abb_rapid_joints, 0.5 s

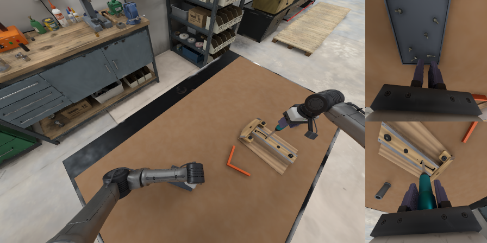R joints 73 70 -78 89 84 -84 19, 513 -500 246, 3 1 -100, 0 100 1, 36. L joints 36 10 -82 107 37 -100 -31, 293 -52 42, 0 0 -100, 88 -48 0, 14. Torso joints 388. Base. Head 0 60. Camera 227 0 760, 50 0 -87, 0 -100 0
T_ROB_R: MoveAbsJ [72.9,70.2,-78.0,89.4,84.2,-84.1,18.8], vmax, fine, tool0;
T_ROB_R: g_MoveTo 36.4;
T_ROB_L: MoveAbsJ [35.6,10.4,-82.1,107.0,37.4,-99.7,-30.7], vmax, fine, tool0;
T_ROB_L: g_MoveTo 13.9;
Set_torso [387.8];
Set_base [0.0,0.0,0.0];
Set_head [0.1,59.9];

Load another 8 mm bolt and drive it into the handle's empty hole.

T_ROB_R: MoveAbsJ [73.0,70.2,-78.0,89.4,84.2,-84.2,18.8], vmax, fine, tool0;
T_ROB_R: g_MoveTo 0.0;
T_ROB_L: MoveAbsJ [35.6,10.4,-82.1,106.9,37.4,-99.7,-30.7], vmax, fine, tool0;
